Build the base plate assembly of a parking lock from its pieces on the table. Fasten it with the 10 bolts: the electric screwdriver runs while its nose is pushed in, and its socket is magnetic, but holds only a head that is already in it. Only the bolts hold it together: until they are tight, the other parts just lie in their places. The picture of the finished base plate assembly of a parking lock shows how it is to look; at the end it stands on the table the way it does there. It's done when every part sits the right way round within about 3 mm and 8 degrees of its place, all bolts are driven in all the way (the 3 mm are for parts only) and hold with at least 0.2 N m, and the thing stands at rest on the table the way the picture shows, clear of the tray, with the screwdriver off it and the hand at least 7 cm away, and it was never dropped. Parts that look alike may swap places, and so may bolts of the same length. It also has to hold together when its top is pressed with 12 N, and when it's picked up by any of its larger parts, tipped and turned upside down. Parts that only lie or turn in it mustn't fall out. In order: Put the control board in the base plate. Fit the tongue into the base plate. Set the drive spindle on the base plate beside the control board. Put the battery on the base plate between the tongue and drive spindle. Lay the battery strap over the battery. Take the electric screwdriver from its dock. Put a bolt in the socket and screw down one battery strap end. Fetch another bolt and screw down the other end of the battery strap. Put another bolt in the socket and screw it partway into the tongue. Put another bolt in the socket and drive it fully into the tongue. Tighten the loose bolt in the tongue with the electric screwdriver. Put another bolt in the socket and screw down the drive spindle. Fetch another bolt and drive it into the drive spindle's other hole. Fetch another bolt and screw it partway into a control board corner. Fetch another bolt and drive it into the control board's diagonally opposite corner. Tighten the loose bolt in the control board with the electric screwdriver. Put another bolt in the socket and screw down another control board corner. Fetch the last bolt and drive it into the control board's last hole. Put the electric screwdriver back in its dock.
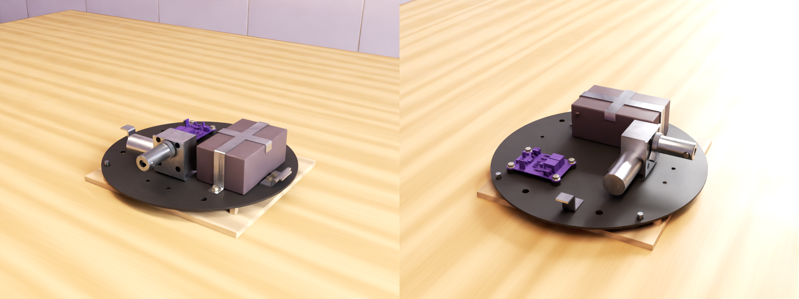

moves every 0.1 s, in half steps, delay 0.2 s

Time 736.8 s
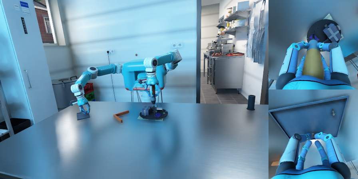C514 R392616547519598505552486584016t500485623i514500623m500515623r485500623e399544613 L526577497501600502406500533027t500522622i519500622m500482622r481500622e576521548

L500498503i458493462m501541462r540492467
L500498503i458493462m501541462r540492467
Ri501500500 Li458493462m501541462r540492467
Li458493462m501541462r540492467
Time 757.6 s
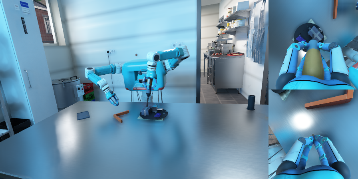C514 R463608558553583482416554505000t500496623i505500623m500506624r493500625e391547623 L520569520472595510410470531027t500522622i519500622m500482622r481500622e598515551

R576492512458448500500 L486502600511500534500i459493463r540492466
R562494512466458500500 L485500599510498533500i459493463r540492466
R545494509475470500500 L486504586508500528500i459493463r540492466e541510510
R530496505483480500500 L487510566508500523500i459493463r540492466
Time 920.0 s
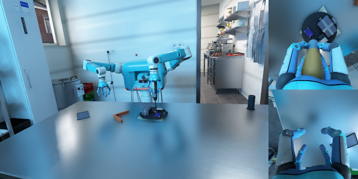C514 R427592583500600500413500451060t500463623i536500623m500536623r464500623e384526640 L532572512497600493406500533027t500522622i519500622m500482622r482500622e596515551

L500476506i458496460m501540464r539492469
L500488503i458496460m501541464r539492469
Li458496460m501540464r539492469
Li458496460m501540465r539492469
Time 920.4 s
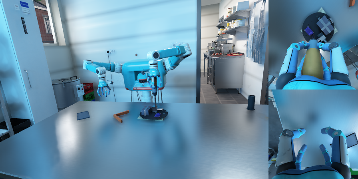C514 R427592582500600500413500451060t500463623i536500623m500536623r464500623e384526640 L532567512497600493406500533027t500522622i519500622m500482622r482500622e596512552

Li458496460m501540465r539492469
Li458496460m501540464r539492469
Li458496460m501541464r539492469
Li458496460m501540464r539492469
Li458496460r539492469
Li458496460r539492469
Li458496460m501540464r539492469
Li458496460m501540464r539492469
Li458496460m501540464r539492469
Li458496460m501540464r539492469
Li458496460m501540464r539492469
Li458496460m501540464r539492469
Li458496460m501540464r539492469
Li458496460m501540464r539492469
Li458496460m501540464r539492469
Li458496460m501540464r539492469
Li458496460m501540464r539492469
Li458496460m501540464r539492469
Li458496460m501540464r539492469
Li458496460m501540464r539492469
Li458496460m501540464r539492469
Li458496460m501540464r539492469
Li458496460m501540464r539492469
Li458496460m501540464r539492469
Li458496460m501540464r539492469
Li458496460m501540464r539492469
Li458496460m501540464r539492469
Li458496460m501540464r539492469
Li458496460m501540464r539492469
Li458496460m501540464r539492469
Li458496460m501540464r539492469
Li458496460m501540464r539492469
Li458496460m501540464r539492469
Li458496460m501540464r539492469
Li458496460m501540464r539492469
Li458496460m501540464r539492469
Li458496460m501540464r539492469
Li458496460m501540464r539492469
Li458496460m501540464r539492468
Li458496460m501540464r539492468
Li458496460m501540464r539492468
Li458496460m501540464r539492469
Li458496460m501540464r539492469
Li458496460m501540464r539492468
Li458496460m501540464r539492468
Li458496460m501540464r539492468
Li458496460m501540464r539492468
Li458496460m501540464r539492468
Li458496460m501540464r539492468
Li458496460m501540464r539492468
Li458496460m501540464r539492468
Li458496460m501540464r539492468
Li458496460m501540464r539492468
Li458496460m501540464r539492468
Li458496460m501540464r539492468
Li458496460m501540464r539492468
Li458496460m501540464r539492468
Li458496460m501540464r539492468
Li458496460m501540464r539492468
Li458496460m501540464r539492468
Li458496460m501540464r539492468
Li458496460r539492468
Li458496460r539492468
L501490504i458496460r539492468
L501484504i458496460r539492468
L500480503i458496460r539492468
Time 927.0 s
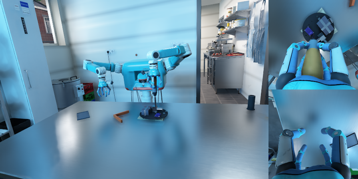C514 R427592582500600500413500451060t500463623i536500623m500536623r464500623e384526640 L532567512497600493406500533027t500522622i519500622m500482622r482500622e596512552

L501480501i458496460r539492468
L501484501i458496460r539492468
Li458496460r539492468
Li458496460r539492468
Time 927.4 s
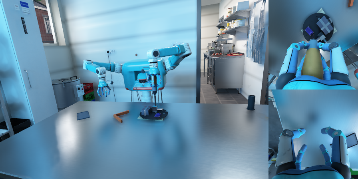C514 R427592582500600500413500451060t500463623i536500623m500536623r464500623e384526640 L532564512497600493406500533027t500522622i519500622m500482622r482500622e596511552

Li458496460r539492468
Li458496460r539492468
Li458496460r539492468
Li458496460r539492468 B498500499
R499498504 L496496504i458496460r539492468 B490500494
R493496513500502500500 L487494504500502500500i458496460r539492468 B478500486
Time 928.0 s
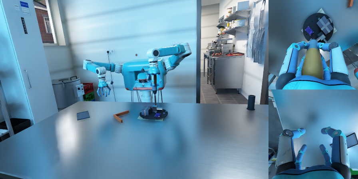C514 R427592583500600500413500451060t500463623i536500623m500536623r464500623e384526640 L532564512497600493406500533027t500522622i519500622m500482622r482500622e596511553

R488494525499506501500 L477490508499504501500i458496460r539492468 B466500479
R484494530499506501500 L469490508499506501500i458496460r539492468 B456500472
R483496528500506500500 L465494507500506500500i458496460r539492468 B448500464
R483498528500506500500 L465494507500506500500i458496460r539492468 B442500459
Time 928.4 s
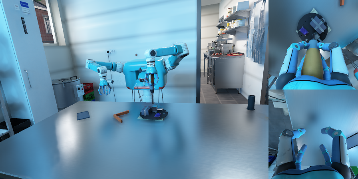C514 R426592608500600500409500459060t500463623i536500623m500536623r464500623e388526664 L524564528496600494409499542027t500522622i519500622m500482622r482500622e592511562

R484498527500506500500 L469494508499506501500i458496460m501541463r539492468 B438499455
R488496523500506500500 L476494510499506501500i458496460m501541463r539492468 B437499452
R491496517 L482494507i458496460r539492468 B441499449
R491498511500502500500 L484496504500502500500i458496460m501540464r539492468 B447498450
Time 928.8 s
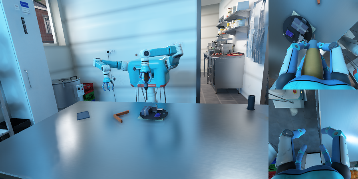C514 R430592642500600500405500470060t500463623i536500623m500536623r464500623e398525706 L518564552495600494415499552027t500522622i519500622m500482622r482500622e588512581

Li458496460m501540464r539492468 B455498452
R503496497 L506496497i458496460r539492468 B465497455
R506496489500498500500 L513494496500498500500i458496460m501541463r539492468 B477497463
R509498480500496500500 L523496492500496500500i458496460m501541463r539492468
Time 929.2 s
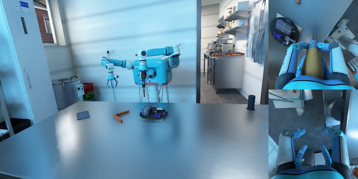C514 R435592669500600500402500478060t500463623i536500623m500536623r464500623e409525735 L516564572495600495419499559027t500522622i519500622m500482622r482500622e588512595

R509500472500494500500 L530498490500494500500i458496460r539492468 B498495484
R513500456500490500500 L548498484500490500500i458496461m501540464r539492469 B500495504
R527494448501486501500 L569492485500486500500i458496461m501540464r539492469 B501495518
R527492448500486500500e508500436 L574490489500486500500i458496460m501541463r539492468e562488498 B501495532
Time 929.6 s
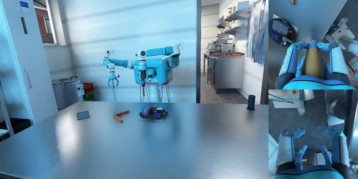C514 R438592667500600500403500475060t500463623i536500623m500536623r464500623e412526736 L522564572495600494417499556027t500522622i519500622m500482622r482500622e592512595

R525496451500488500500 L567496491500488500500i458496461m501541463r539492468 B501496543
R526498458500488500500 L558496494500488500500i458496460m501541463r539492468 B502497549
R524498465500490500500 L547496496500490500500i458496460r539492468 B502499555
R521498473499494501500 L540494498500494500500i458496460r539492468 B502501562
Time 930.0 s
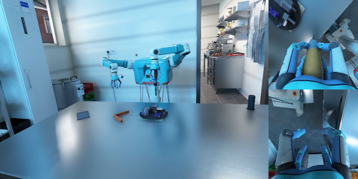C514 R450592644500600500411500454060t500463623i536500623m500536623r464500623e413527708 L553564570497600493407499537027t500522622i519500622m500482622r482500622e617510602

R524496479499494501500 L540494500500494500500i458496460r539492468 B501503566
R523496483 L534494500i458496460r539492468 B501505569
R521496487500496500500 L528494503501496499500i458496461m501541463r539492468 B501508573
R520496489 L525494503i458496461m501541463r539492468 B501511576
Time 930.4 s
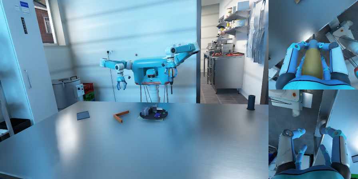C514 R468592624500600500423500437060t500463623i536500623m500536623r464500623e418528675 L583564574498600493401499516027t500522622i519500622m500482622r482500622e643510620

R521498493500498500500 L525496503500498500500i458496461m501541463r539492468 B501513576
R518498496499498499500 L520494503i458496461m501541463r539492468 B501516575
R514496500 L511494503i458496461m501541463r539492468 B501520574
R510496502 L510494502i458496461m501541463r539492468 B502523573
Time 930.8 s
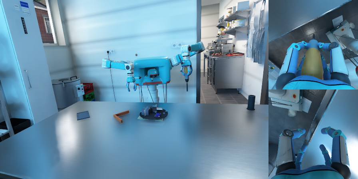C514 R494592605500600500442500419060t500463623i536500623m500536623r464500623e432528641 L619564587500600493400499490027t500522622i519500622m500482622r482500622e663511647

R510496504 L510494502i458496461m501541463r539492469 B503525574
R510498504 L511494500i458496461m501541463r539492469 B503528571
R506498506500502500500 L504494499i458496461r539492469 B504531564
R494496508500504500500 L494494491500504500500i458496461m501541463r539492469 B505534556
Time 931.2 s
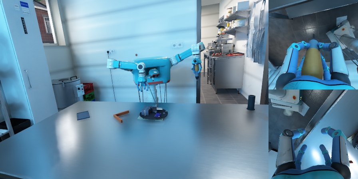C514 R524592595500600500465500406060t500463623i536500623m500536623r464500623e452528615 L649564609502600493407499465027t500522622i519500622m500482622r482500622e674511676

R486496508500506500500 L490496482500506500500i458496461m501541462r539492468 B505536545
R476498510500508500500 L482494473500508500500i458496461m501541462r539492468 B504538533
R469498508500510500500 L476492470499510499500i458496461m501541463r539492469 B503540527
R474496508500508500500 L482492479499508499500i458496461m501541463r539492468 B503542526
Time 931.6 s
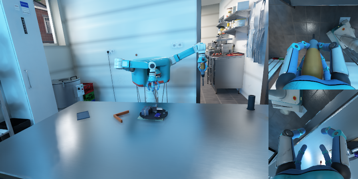C514 R538592592500600500475500403060t500463623i536500623m500536623r464500623e467528598 L661564619502600494411499455027t500522622i519500622m500482622r482500622e676511693

R487494510 L492494489i458496461m501541462r539492468 B502543520
R486496506500504500500e486490506 L492498483500504500500i458496461m501541462r539492468 B502545505
R470498504500508500500 L476494473500508500500i458496461r539492468 B501545502
R473496507500508500500 L479490479500508500500i458496461m501541463r539492469 B503546494
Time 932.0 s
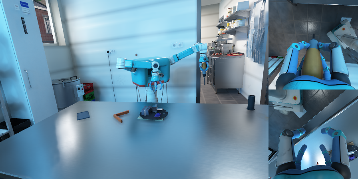C514 R542592591500600500478500402060t500463623i536500623m500536623r464500623e471527592 L665564621503600494412500452027t500522622i519500622m500482622r482500622e675512697

R474496508500506500500 L479494481500508500500i458496461m501541463r539492469 B507545488
R470498504500508500500 L480498472500508500500i458496461r539492468e482496473 B512546467
R450500501500512500500 L461498452500512500500i458496461m501541462r539492468 B517545447
R435496508500514500500 L441492443499514499500i458496461m501541462r539492468 B522543431
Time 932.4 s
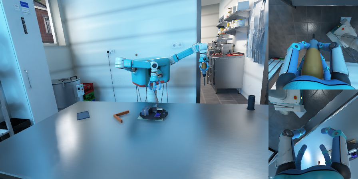C514 R539592589500600500473500404060t500463623i536500623m500536623r464500623e467526590 L663564614502600494410499457027t500522622i519500622m500482622r482500622e673512688

R436496512500514500500 L441492448499514499500i458496461m501541462r539492468 B526541422
R448498509500512500500 L452496457500512500500i458496461m501541462r539492468 B529538413
R453498509500510500500 L454496467500510500500i458496461m501541462r539492468 B533535404
R459498512500508500500 L455494477500508500500i458496461m501541462r538492468 B537532400
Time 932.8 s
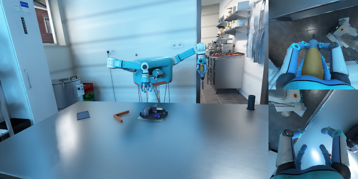C514 R511592586500600499447499415060t500463623i536500623m500536623r464500623e445525601 L637564574500600493401499484026t500522622i519500622m500482622r482500622e664513651

R467498510500506500500 L463494483500506500500i458496461m501541462r538492468 B539528398
R473496507500504500500 L470494490499504501500i458496461m501541462r538492468 B540524395
R476496507 L470494495i458496461m501541462r538492468 B541521395
R480496505500502500500 L477494500i458496461m501541462r538492468 B541517397
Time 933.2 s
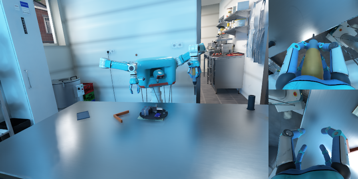C514 R489592586500600499428499430060t500463623i536500623m500536623r464500623e426524620 L608564545498600493400499508026t500522622i519500622m500482622r482500622e649514609

R484498501 L486496503499500499500i458496461m501541462r538492468 B539513400
R490496498500498500500 L493494507i458496461m501541462r538492468 B538510405
R492496494500496500500 L500492508500498500500i458496461m501541462r538492468 B537507412
R496498490500496500500 L508494506500494500500i458496461m501541462r538492468 B534504417
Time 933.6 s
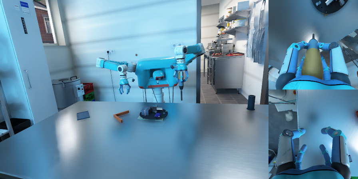C514 R468592589500600499415500448060t500463623i536500623m500536623r464500623e416524638 L576564523497600493405500530026t500522622i519500622m500482622r482500622e631514575

R499498487500496500500 L511496506500494500500i458496461m501541462r538492468 B529502425
R504496482500492500500 L523494509500494500500i458496461m501541462r538492468 B523500444
R514496466500488500500 L547494508500488500500i458496461m501541462r538492468 B517498464
R525494454500486500500 L565494506499484501500i458496461m501541462r538492468e559486506 B511496479
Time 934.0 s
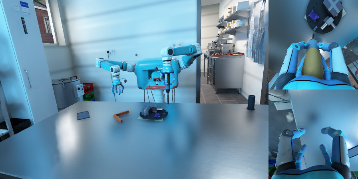C514 R453592591500600500408500460060t500463623i536500623m500536623r464500623e413525650 L550564511497600494410500543026t500522622i519500622m500482622r482500622e615513552

R526494455500486500500e515500444 L565492506499486501500i458496461m501541462r538492468
R523496463499486501500 L558490508500488500500i458496461m501541462r538492468
R520496472499490501500 L545492506500490500500i458496461m501541462r538492468
R511500483500494500500 L525500503501494499500i458496461m501541462r538492468
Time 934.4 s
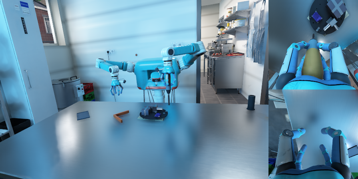C514 R456591583500600500411500454060t500463623i536500623m500536623r464500623e415525642 L558563509496600493407499537026t500522622i519500621m500482622r482500622e623510548

R506498492 L510496502i458496461m501541462r538492468
R503496500 Li458496461m501541462r538492468
Li458496461m501541462r538492468
Li458496461m501541462r538492468
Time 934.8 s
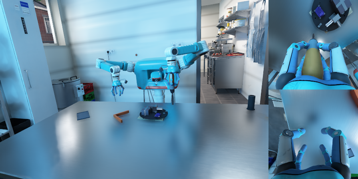C514 R458592580500600500412500452060t500463623i536500623m500536623r464500623e416526638 L562564509497600494406500534026t500522622i519500622m500482622r482500622e627510548

Li458496461m501541462r538492468
Li458496461m501541462r538492468
Li458496461m501541462r538492468 B500500500
L504494501i458496461m501541462r538492468
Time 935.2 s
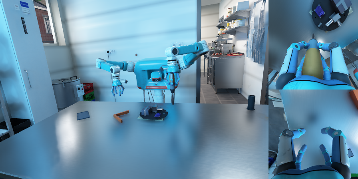C514 R458592580500600500412500452060t500463623i536500623m500536623r464500623e416526638 L562564510497600494406500534026t500522622i519500622m500482622r482500622e627510548

L518494502i458496461m501541462r538492468
L535492502i458496461m501541462r538492468
L558488502i458496461m501541462r538492468
L575486502i458496461m501541462r538492468
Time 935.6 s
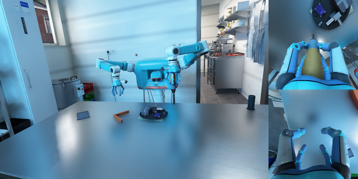C514 R458592580500600500412500452060t500463623i536500623m500536623r464500623e416526638 L566564509497600494406500534026t500522622i519500621m500482622r482500622e630510549

L586486499i458496461m501541462r538492468
L593486498i458496461m501541462r538492468
L595484500i458496461m501541462r538492468
L595482500i458496461m501541462r538492468
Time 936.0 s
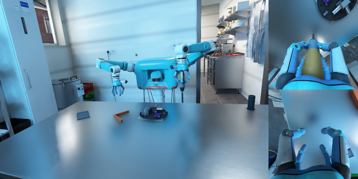C514 R458592580500600500412500452060t500463623i536500623m500536623r464500623e416526638 L587561509497600493406500534026t500522622i519500621m500482622r482500622e646510553

L596484498i458496461m501541462r538492468e562500535
L596486498i458496461m501541462r538492468
L595486497i458496461m501541462r538492468
L596486498i458496461m501541462r538492469
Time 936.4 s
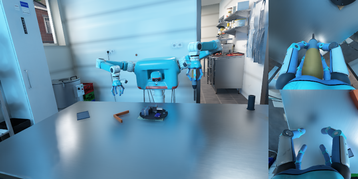C514 R458592580500600500412500452060t500463623i536500623m500536623r464500623e416526638 L608559508497600493406500534026t500522622i519500621m500482622r482500622e660511561

L598484500i458496461m501541462r538492468
L599484501i458496461m501541462r538492468
L598482500i458496461m501541462r538492468
L599482498i458496461m501541462r538492468
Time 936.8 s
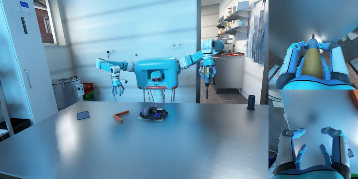C514 R458592580500600500412500452060t500463623i536500623m500536623r464500623e416526638 L627557508497600493406499534026t500522622i519500621m500482622r482500622e671513569

L596484498i458496461m501541462r538492468
L595486500i458496461m501541462r538492468
L593484498i458496461m501541462r538492468
L593484498i458496461m501541462r538492468
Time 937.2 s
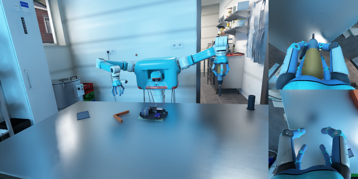C514 R458592580500600500412500452060t500463623i536500623m500536623r464500623e416526638 L648555507497600493406499534026t500522622i519500621m500482622r482500622e678515576

L595486497i458496461m501541462r538492468
L595486497i458496461m501541462r538492468
L595486497i458496461m501541462r538492468
L595486497500500500500i458496461m501541462r538492468e497496500
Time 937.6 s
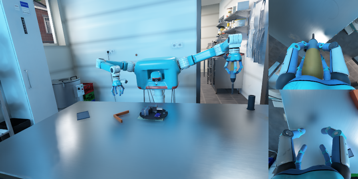C514 R458592580500600500412500452060t500463623i536500623m500536623r464500623e416526638 L672553506497600493406499534026t500522622i519500621m500482622r482500622e681517580

L592490500503500500500i458496461m501541462r538492468
L589492500504500501500i458496461m501541462r538492468
L578500499i458496461m501541462r538492468
L559504501503500500500i458496461m501541462r538492468
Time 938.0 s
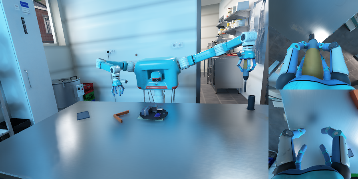C514 R458592580500600500412500452060t500463623i536500623m500536623r464500623e416526638 L692552505496600496406497534026t500522622i519500621m500482622r482500622e679516577

L533510502i458496461m501541462r538492469
L511514500i458496461m501541462r538492469
L504508501i458496462m501541462r538492469
Li458496462m501541462r538492469
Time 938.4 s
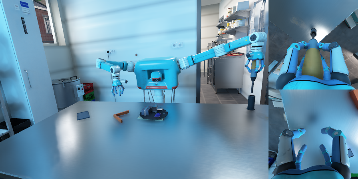C514 R458592580500600500412500452060t500463623i536500623m500536623r464500623e416526638 L698556505496600497406497534026t500522622i519500621m500482622r482500622e677518574

Li458496462m501541462r538492469
Li458496462m501541462r538492469
Li458496462m501541462r538492469
Li458496462m501541462r538492469
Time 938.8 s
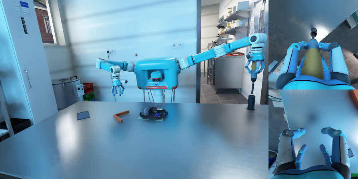C514 R458592580500600500412500452060t500463623i536500623m500536623r464500623e416526638 L698556505496600497406497534026t500522622i519500621m500482622r482500622e677518575

Li458496462m501541462r538492469
Li458496462m501541462r538492469
Li458496462m501541462r538492469
Li458496462m501541462r538492469
